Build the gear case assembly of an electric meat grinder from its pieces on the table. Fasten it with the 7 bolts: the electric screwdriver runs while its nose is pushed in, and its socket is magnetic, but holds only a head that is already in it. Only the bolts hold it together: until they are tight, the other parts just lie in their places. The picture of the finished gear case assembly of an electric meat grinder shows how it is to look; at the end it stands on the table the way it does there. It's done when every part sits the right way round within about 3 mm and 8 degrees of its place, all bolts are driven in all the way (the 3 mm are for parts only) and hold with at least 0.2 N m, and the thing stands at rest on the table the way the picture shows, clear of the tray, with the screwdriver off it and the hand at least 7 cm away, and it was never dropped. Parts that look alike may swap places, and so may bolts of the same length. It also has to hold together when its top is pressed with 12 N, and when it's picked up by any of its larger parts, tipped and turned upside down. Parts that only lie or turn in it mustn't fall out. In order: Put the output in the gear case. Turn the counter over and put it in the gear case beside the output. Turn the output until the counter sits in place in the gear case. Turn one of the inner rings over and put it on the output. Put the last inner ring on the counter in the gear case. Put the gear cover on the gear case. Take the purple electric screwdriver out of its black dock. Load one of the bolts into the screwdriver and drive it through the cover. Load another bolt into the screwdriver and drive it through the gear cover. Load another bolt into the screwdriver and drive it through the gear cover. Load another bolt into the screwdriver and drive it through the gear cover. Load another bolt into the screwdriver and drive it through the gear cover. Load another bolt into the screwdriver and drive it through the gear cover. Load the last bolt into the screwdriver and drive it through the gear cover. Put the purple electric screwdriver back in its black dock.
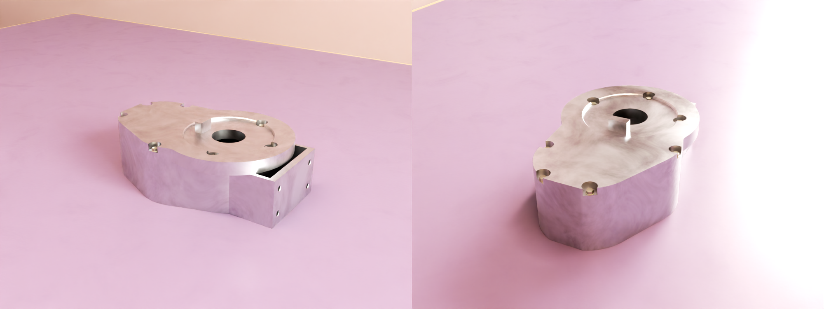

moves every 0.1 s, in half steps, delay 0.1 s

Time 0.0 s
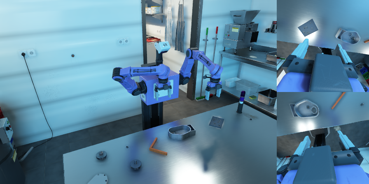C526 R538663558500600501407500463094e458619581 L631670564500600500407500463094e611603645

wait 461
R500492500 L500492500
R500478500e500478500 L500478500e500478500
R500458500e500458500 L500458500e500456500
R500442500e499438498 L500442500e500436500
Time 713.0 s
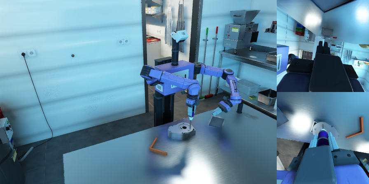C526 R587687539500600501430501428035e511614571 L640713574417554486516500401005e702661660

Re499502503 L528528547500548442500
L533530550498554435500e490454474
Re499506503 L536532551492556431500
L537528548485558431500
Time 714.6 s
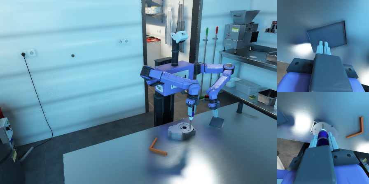C526 R587687539500600501430501428035e511615571 L657733592518594473416500446005e703650662

hold
hold
hold
hold
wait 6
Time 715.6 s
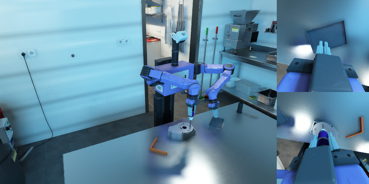C526 R587687539500600501430501428035e511615571 L657733592518594472416500446005e703650662

hold
hold
hold
hold
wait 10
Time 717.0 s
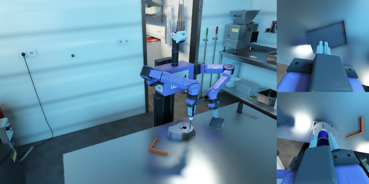C526 R587687539500600501430501428035e511615571 L657733592518594472416500446005e703650662

hold
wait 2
R496500506 L500504500498498501500
R493504509 L500512500498494501500
R490510512 L500522500498490501500
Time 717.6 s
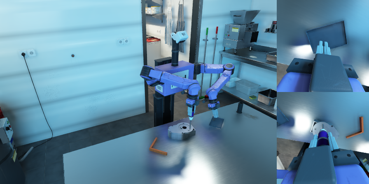C526 R586687539500600501430501428035e510615571 L657734592518594472416500445005e703651662

R490514512 L502528499500488500500
R491514510 L502530499
R495512504 L502526499500494500500
L500518500
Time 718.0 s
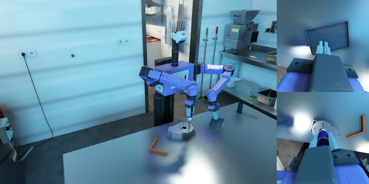C526 R585690541500600501430501429035e509616571 L657739591520594473420500441005e702652659

R499504498 L500510500
R500500500
R501500502
hold
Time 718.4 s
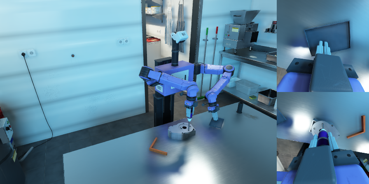C526 R585691541500600501430501428035e509616571 L657740591520594473420500440006e701653659

R499498503 L500502500500500500495
R496498501
R496498499
R499498496
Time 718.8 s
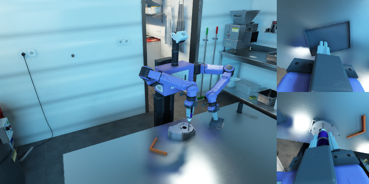C526 R584691541500600501430501428035e509616571 L657740591520594473420500440002e701653659

R502498495
R504498499
R505498502
R502498506
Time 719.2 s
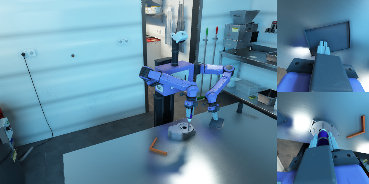C526 R585691540500600501430501428035e509616571 L657740591520594473420500440002e701653659

R500498506
R497500503
R497502499
hold
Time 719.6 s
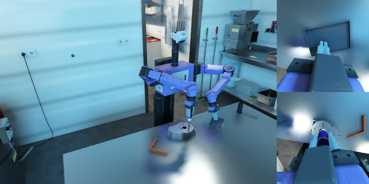C526 R585691541501600500430501428035e509616571 L657740591520594473420500440002e701653659

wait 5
R500500500
R500496500
R500494500
R500492500
hold
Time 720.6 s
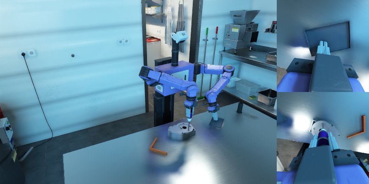C526 R585691541500600501430501428035e509616571 L657740591520594473420500440002e701653659

hold
hold
hold
hold
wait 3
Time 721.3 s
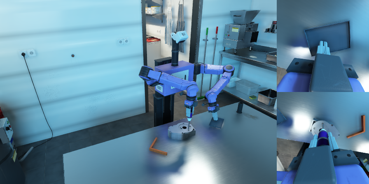C526 R585690541500600501430501428035e509616571 L657740591520594473420500440002e701653659

R503500501
R503502501
R505502502
R503500501
